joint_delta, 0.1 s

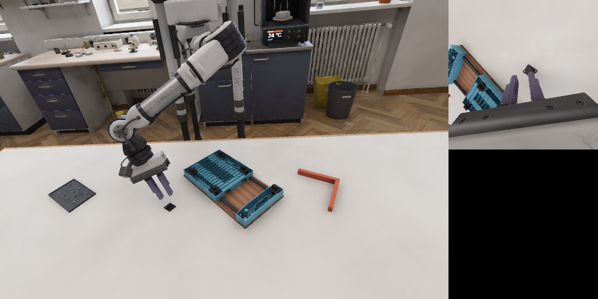R joints -29 106 116 102 97 78 -82, 764 -62 60, 19 34 -92, 18 -93 -31, 22. Torso joints 624. Base. Camera 1260 190 573, -81 -9 -58, -6 99 -8

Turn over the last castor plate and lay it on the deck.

R454484470488447459713500
